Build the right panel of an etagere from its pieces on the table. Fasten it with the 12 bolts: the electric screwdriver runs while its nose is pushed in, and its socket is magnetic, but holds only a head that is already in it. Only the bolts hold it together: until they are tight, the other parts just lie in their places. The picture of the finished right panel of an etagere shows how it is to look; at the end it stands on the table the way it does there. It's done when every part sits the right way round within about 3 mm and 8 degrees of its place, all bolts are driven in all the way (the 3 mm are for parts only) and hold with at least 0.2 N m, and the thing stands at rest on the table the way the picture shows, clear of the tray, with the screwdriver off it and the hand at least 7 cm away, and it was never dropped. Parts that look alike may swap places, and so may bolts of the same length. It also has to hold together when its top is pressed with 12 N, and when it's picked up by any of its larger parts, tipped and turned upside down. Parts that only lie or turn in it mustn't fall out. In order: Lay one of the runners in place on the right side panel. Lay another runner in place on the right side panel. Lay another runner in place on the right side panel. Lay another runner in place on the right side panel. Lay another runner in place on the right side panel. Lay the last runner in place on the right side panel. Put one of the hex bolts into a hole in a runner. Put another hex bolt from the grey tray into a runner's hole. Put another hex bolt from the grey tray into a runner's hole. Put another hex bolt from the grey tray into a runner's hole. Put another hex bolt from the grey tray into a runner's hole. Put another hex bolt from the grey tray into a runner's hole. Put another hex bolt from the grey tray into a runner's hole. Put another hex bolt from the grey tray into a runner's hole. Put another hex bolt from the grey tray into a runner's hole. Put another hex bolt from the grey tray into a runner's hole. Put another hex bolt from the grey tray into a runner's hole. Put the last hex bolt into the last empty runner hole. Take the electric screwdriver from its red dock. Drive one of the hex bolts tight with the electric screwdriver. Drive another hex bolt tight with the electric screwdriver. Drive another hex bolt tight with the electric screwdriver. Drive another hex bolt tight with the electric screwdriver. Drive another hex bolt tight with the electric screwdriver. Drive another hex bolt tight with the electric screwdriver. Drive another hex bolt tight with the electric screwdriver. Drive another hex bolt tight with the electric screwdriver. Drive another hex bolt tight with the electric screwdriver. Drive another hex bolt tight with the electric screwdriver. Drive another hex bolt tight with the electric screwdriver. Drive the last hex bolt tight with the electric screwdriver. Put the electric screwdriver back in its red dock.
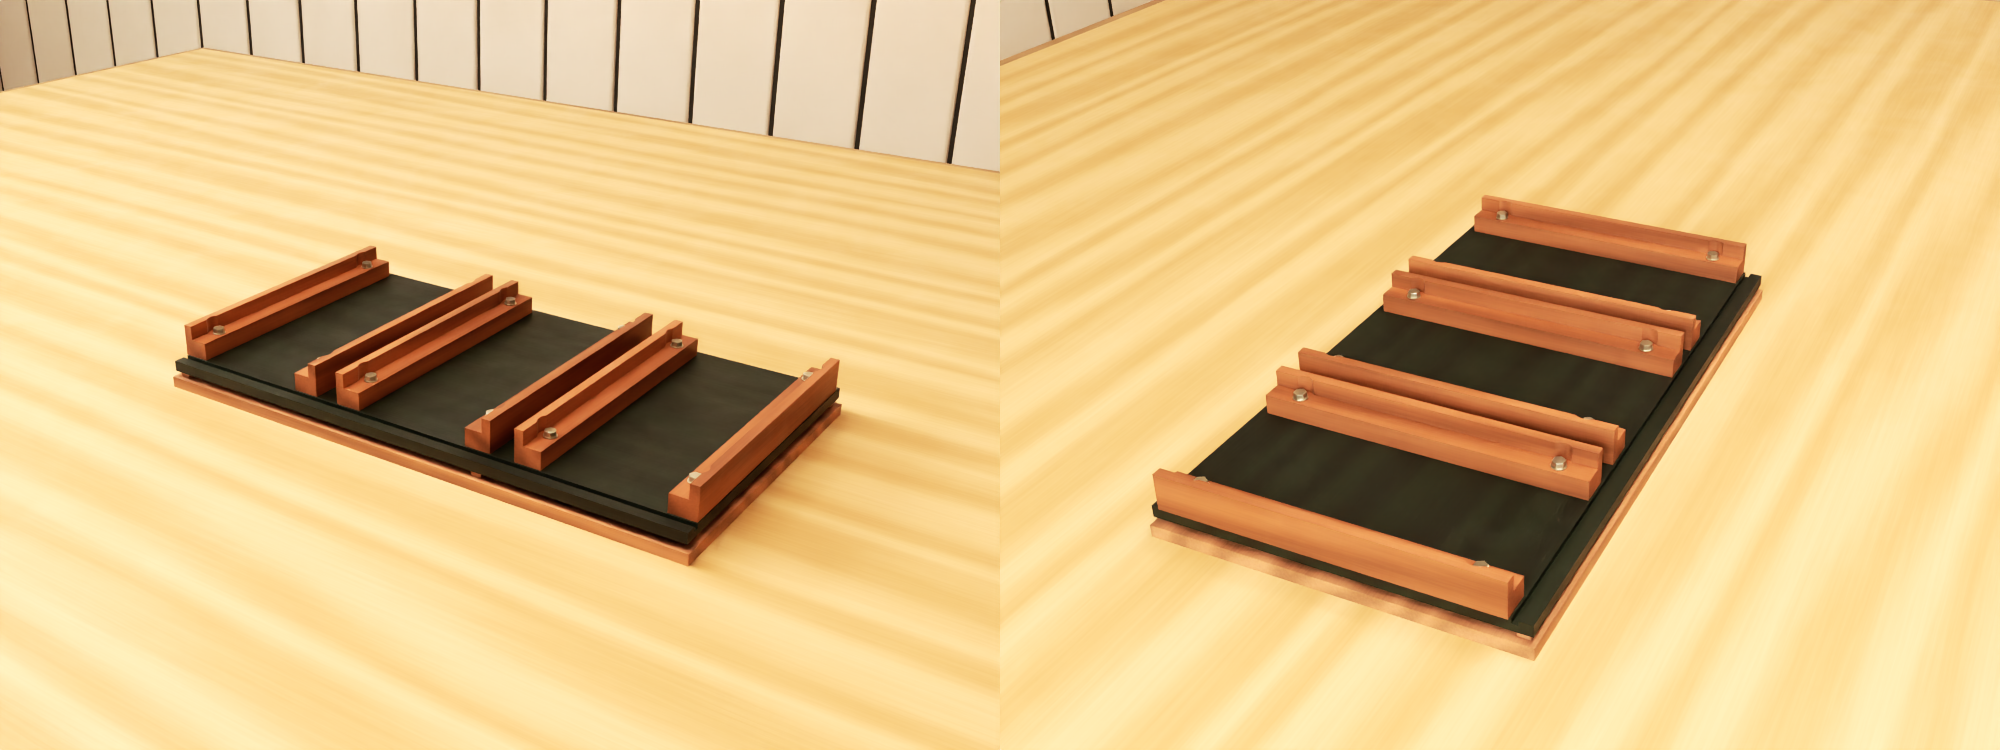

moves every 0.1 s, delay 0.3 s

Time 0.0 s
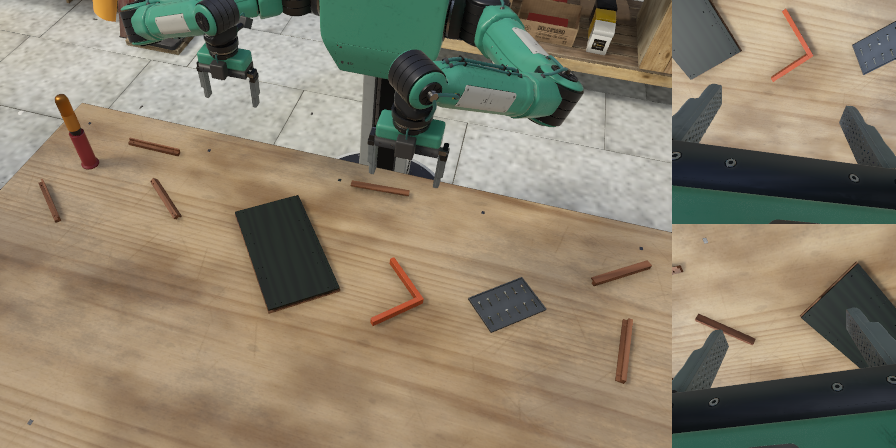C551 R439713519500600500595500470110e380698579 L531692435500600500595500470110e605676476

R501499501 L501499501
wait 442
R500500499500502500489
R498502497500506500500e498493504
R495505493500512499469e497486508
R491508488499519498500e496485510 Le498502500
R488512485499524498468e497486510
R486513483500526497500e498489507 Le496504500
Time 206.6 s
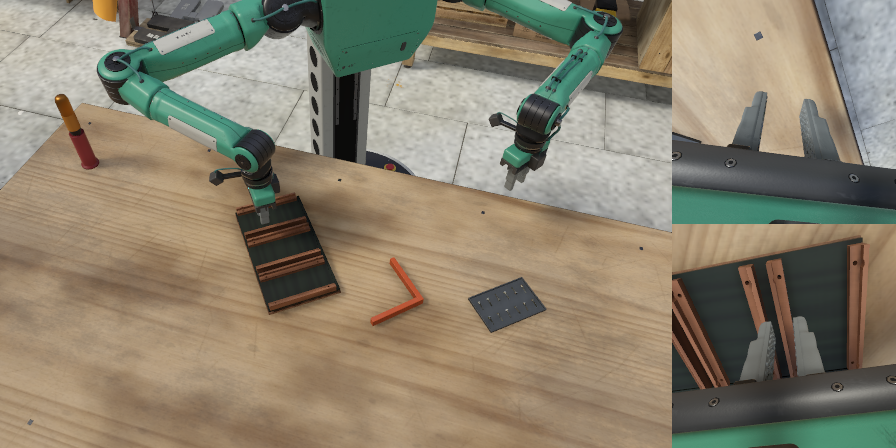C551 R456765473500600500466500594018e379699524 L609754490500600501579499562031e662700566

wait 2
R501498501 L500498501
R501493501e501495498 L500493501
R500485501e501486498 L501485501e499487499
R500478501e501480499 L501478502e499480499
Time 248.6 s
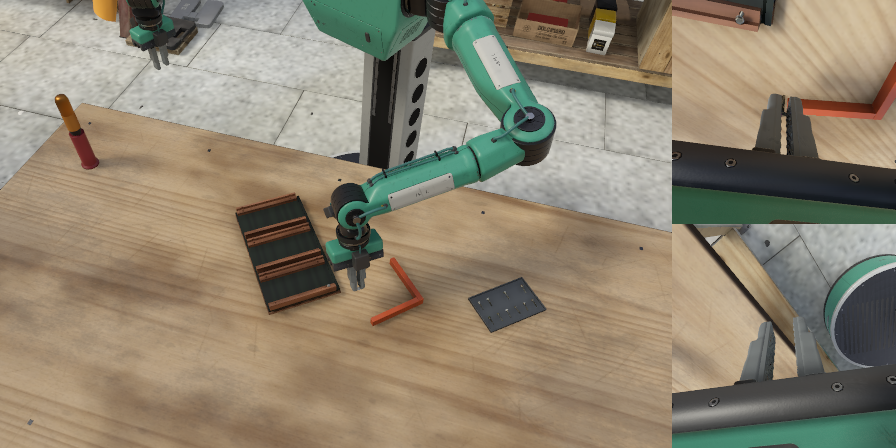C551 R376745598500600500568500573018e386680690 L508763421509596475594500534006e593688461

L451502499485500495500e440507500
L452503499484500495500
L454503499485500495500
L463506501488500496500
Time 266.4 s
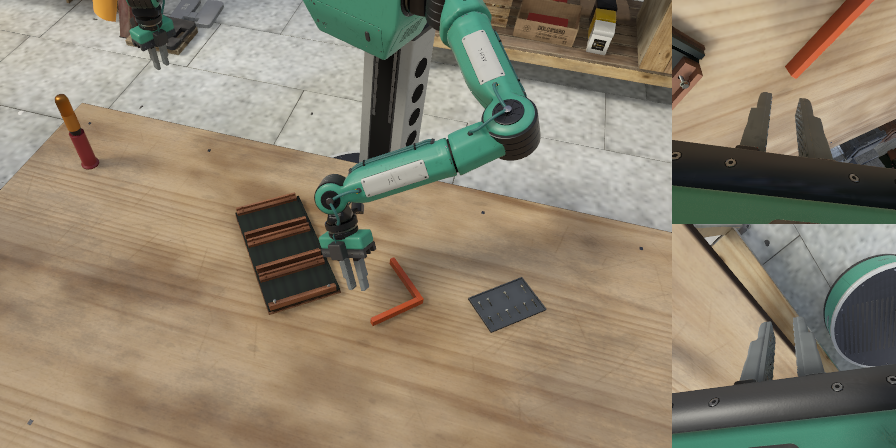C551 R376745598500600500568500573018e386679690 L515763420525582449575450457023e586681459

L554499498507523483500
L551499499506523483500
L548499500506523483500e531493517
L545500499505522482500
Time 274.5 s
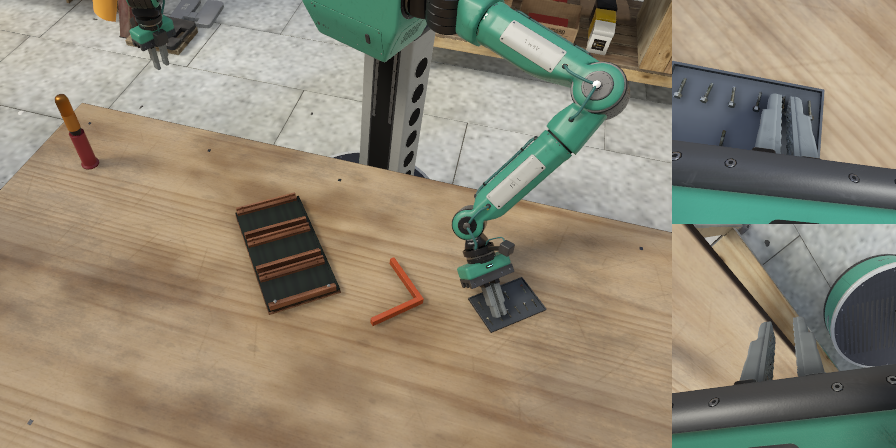C551 R376745598500600500568500573018e386681690 L591779412532564430409500459006e632678481

L476482509509500504500
L465484512513500505500
L458486514516500506500
L456488515518501507500
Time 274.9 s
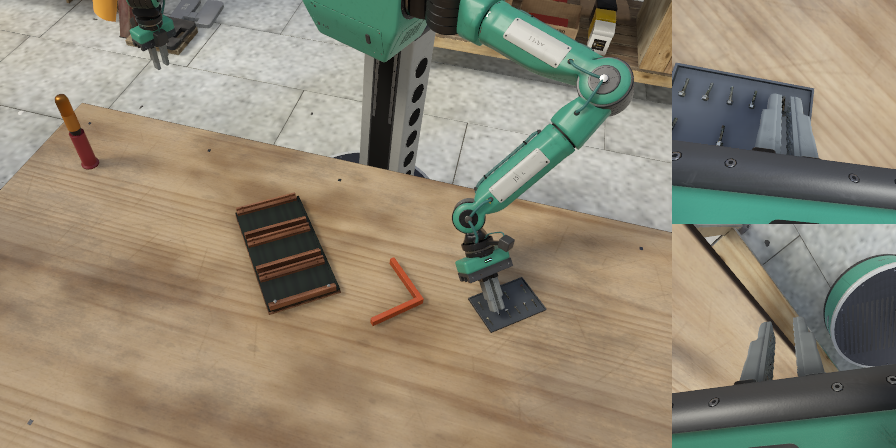C551 R376745598500600500568500573018e386681690 L588774414530568434409501459006e634677483

L455490516518501507500
L455491516518500507500
L453492516518500507500
L452493516518501507500
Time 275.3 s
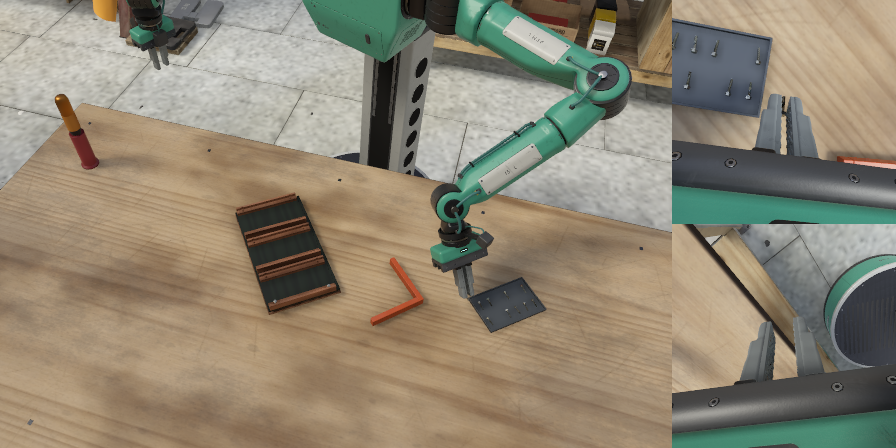C551 R376745598500600500568500573018e386681690 L569768420523585453408502460006e632676481

L451494516519501508500
L451494517519501508500
L451495517518501508500
L451496516518500508500
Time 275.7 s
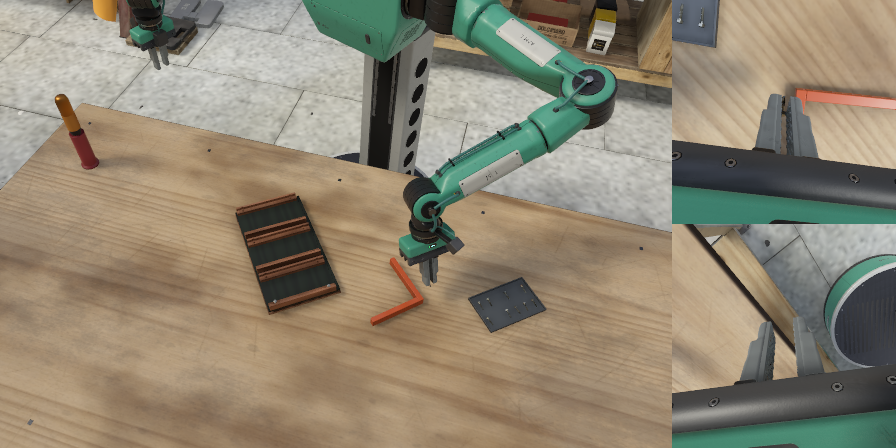C551 R376745598500600500568500573018e386681690 L549765427513596477408504462006e622675473

L451497515519500508500
L452499515518501508500e463505485
L451500516518501508500
L451501516518501508500
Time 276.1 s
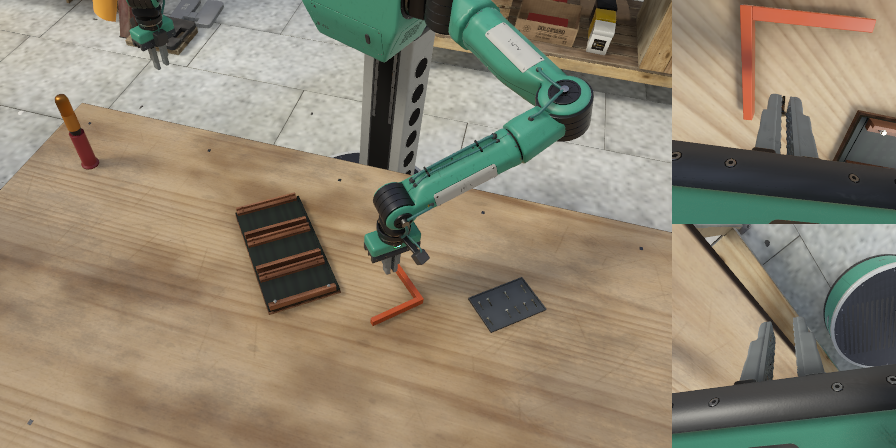C551 R376745598500600500568500573018e386681690 L527763434502600505407503463006e609676466

L454503516518501508500
L454503517518500509500e462517492
L462506514514500507500
L472509510510500505500
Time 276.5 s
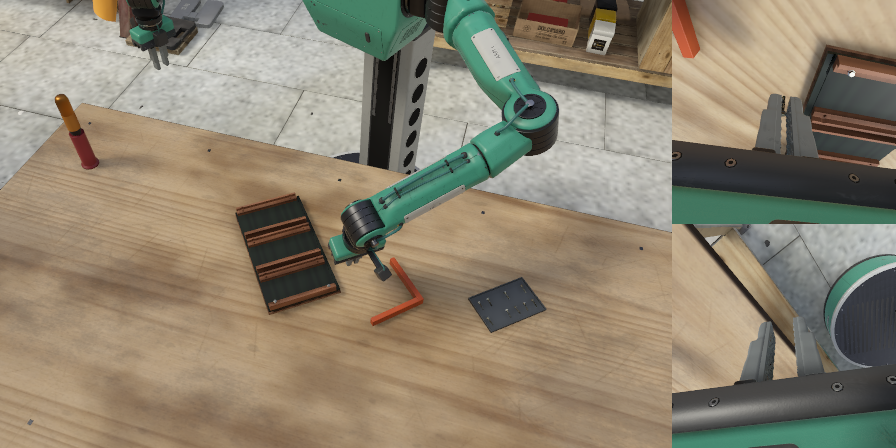C551 R376745598500600500568500573018e386680690 L506764440491594532406503466006e593680460

L484510506506500504500
L494512504503500502500
L500507501
L501503501
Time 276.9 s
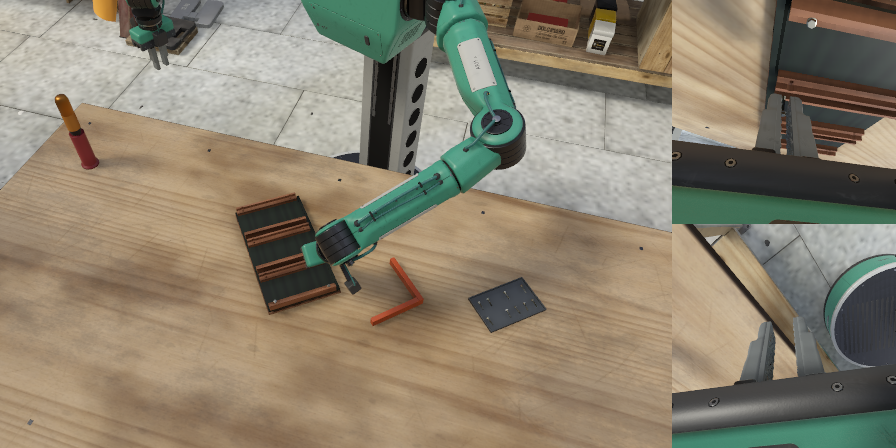C551 R376745598500600500568500573018e386682690 L490767445483585550406501466006e579687458

hold
hold
hold
hold
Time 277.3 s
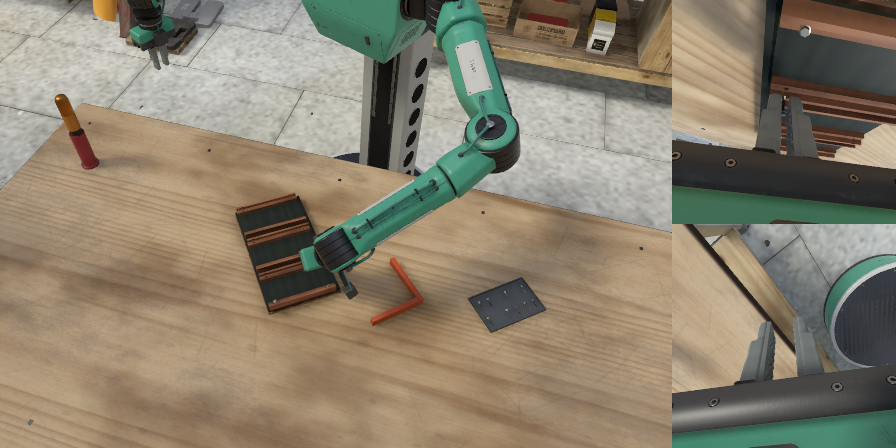C551 R376745598500600500568500573018e386682690 L490770446482584551406501466006e577690458

L501499500
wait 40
L500501500
L500503500
L500504501
L500503501
L501502501
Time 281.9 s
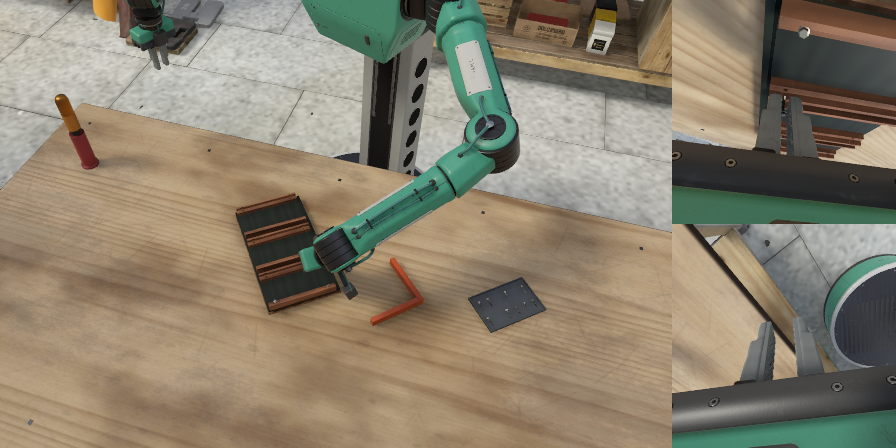C551 R376745598500600500568500573018e386682690 L489770446482584551406501466006e576690458

L501502500
hold
L501501501
L501502501
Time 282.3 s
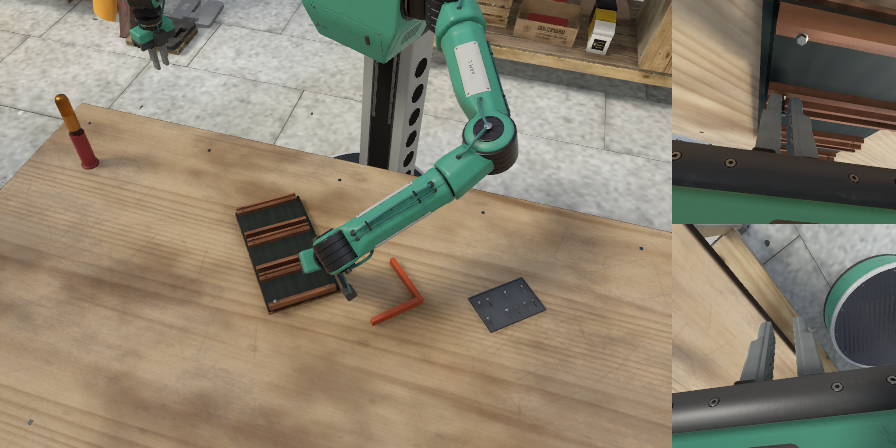C551 R376745598500600500568500573018e386682690 L489772446482584551406501466006e576691458

L500503501
L500503501
L501504501
hold
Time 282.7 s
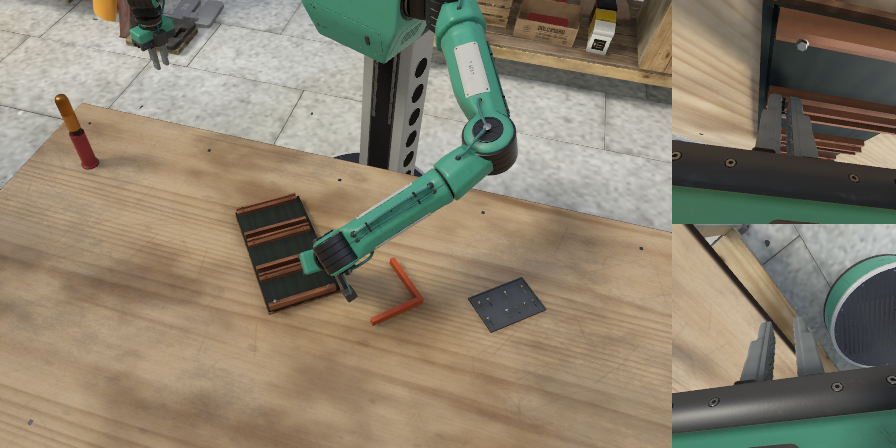C551 R376745598500600500568500573018e386682690 L489773446482584551406501466006e576691458

hold
hold
hold
hold
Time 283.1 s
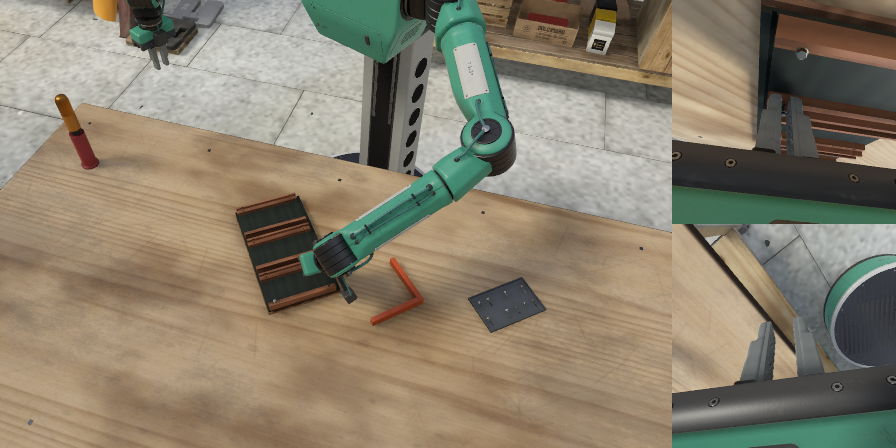C551 R376745598500600500568500573018e386682690 L489775446482584551406501466006e575692458

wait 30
L500499500500500500507
hold
hold
L501499501
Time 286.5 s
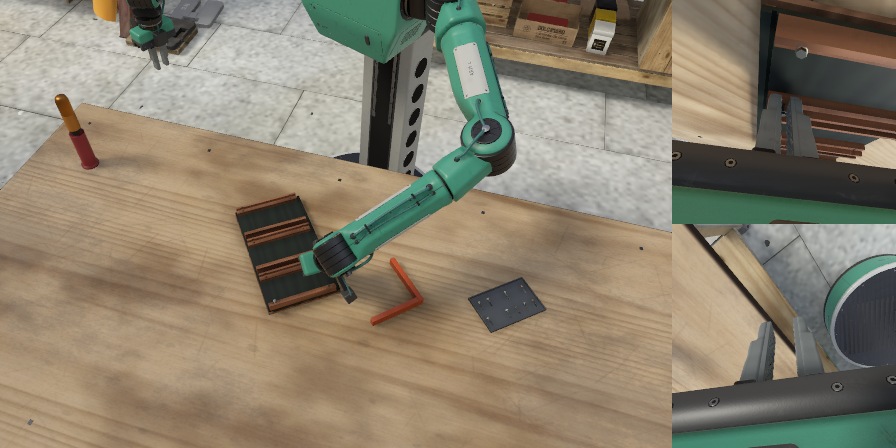C551 R376745598500600500568500573018e386682690 L489775446482584551406501466006e575692458

L501497501
L501494501
L505488500499500500500e503491499
L511481498497500499500
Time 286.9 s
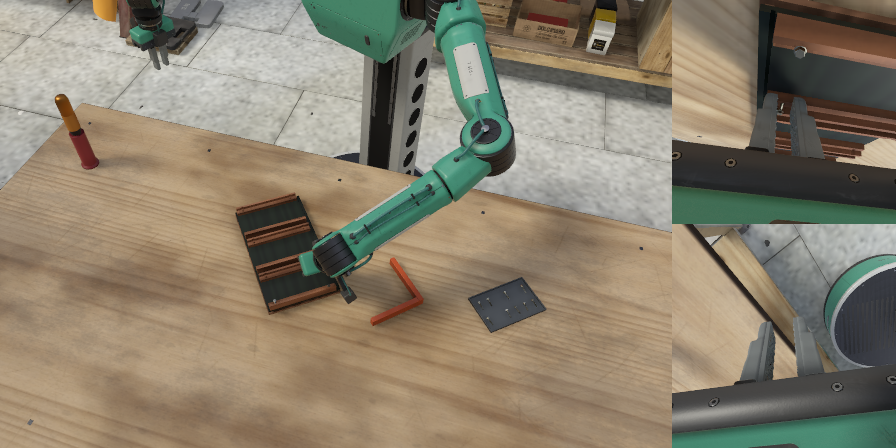C551 R376745598500600500568500573018e386682690 L489775446482584551406501466013e575692458

L521479495493499496506
L534483492489499494500
L545487489486499493500
L551491487485499492500e536480507
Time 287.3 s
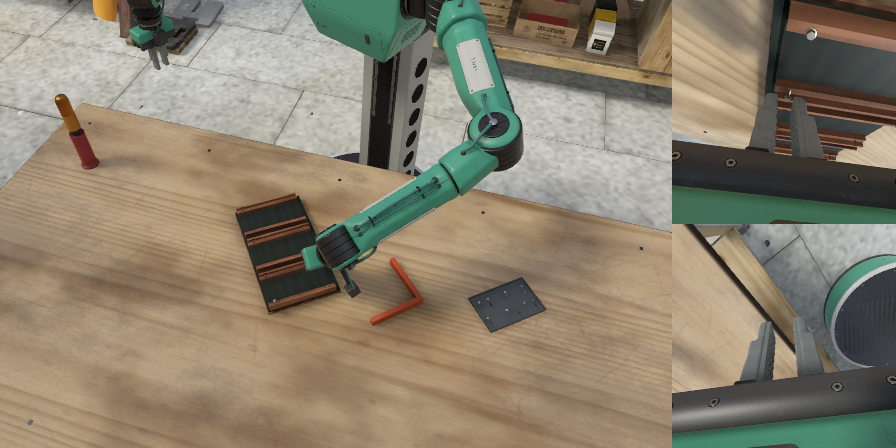C551 R376745598500600500568500573018e386681690 L492769445483586548406501466014e578688458

L552493487484499491500
L552494489483499491500
L552496490483498491500
L553498488483498491500
